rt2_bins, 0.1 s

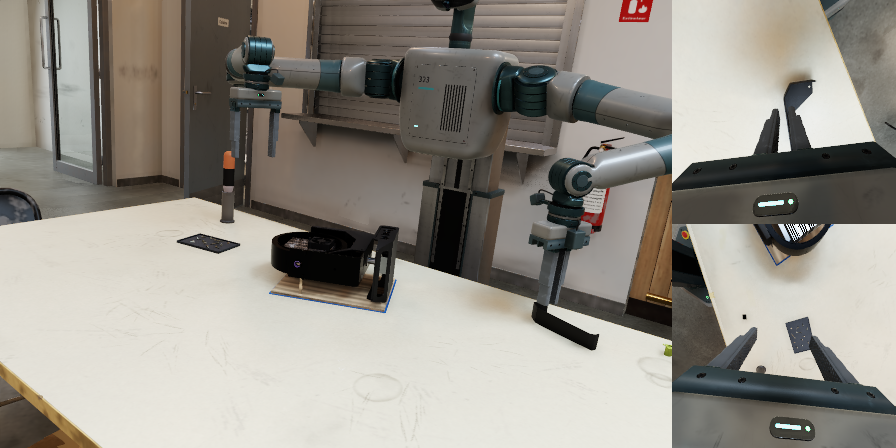R 517 -332 269, 0 1 -100, 96 -28 0, 98. L 409 441 68, 0 0 -100, -91 41 0, 17. Base. Camera 1547 690 475, -79 -56 -26, -60 80 8

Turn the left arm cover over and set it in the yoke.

0 128 128 128 128 128 128 60 127 127 122 128 128 128 222 128 128 128
